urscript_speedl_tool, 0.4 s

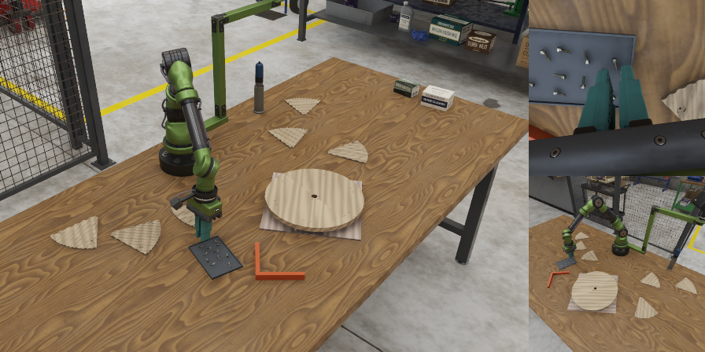R -157 1032 1203, -8 99 -8, -72 0 70, 11. Camera 1079, 1 57 82, 100 -2 0

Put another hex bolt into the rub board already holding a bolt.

speedl(in_tool([0.016, -0.001, 0.018, 0.01, 0.00, -0.02]), a=5)
rq_move(224)
